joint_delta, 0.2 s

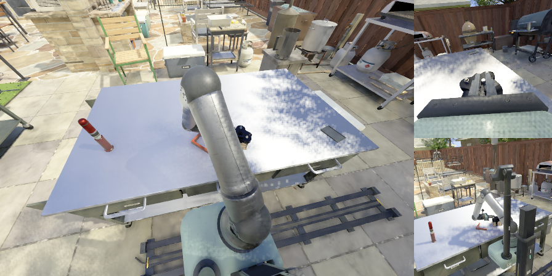R joints -17 41 -4 113 -58 93 -21, 434 -106 120, -29 -95 -15, -95 30 -4, 10. Torso joints 407. Base. Head -13 52. Camera 6 133 652, 60 -14 -78, -23 -97 0

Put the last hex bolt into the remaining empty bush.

R500504500499501498503490 B500500500
